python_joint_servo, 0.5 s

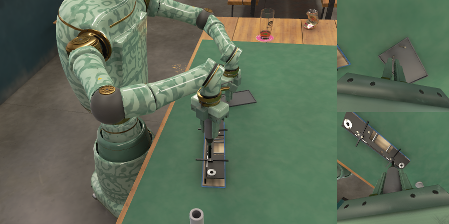R joints 103 57 -97 107 123 -104 23, 484 -287 177, 0 0 -100, 86 -50 0, 33. L joints 76 25 -85 89 100 -101 73, 500 103 30, 0 -1 -100, 37 93 -1, 7. Torso joints 280. Base. Camera 616 -1026 856, -26 74 -62, 96 27 -9
right.servo_j([1.804, 0.994, -1.689, 1.868, 2.146, -1.807, 0.395])
right.gripper.move(0.033)
left.servo_j([1.320, 0.443, -1.487, 1.555, 1.738, -1.761, 1.280])
left.gripper.move(0.007)
torso.move(0.280)
base.move(0.000, 0.000, 0.000)

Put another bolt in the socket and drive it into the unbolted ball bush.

right.servo_j([1.802, 0.992, -1.686, 1.850, 2.151, -1.810, 0.381])
right.gripper.move(0.001)
left.gripper.move(0.009)
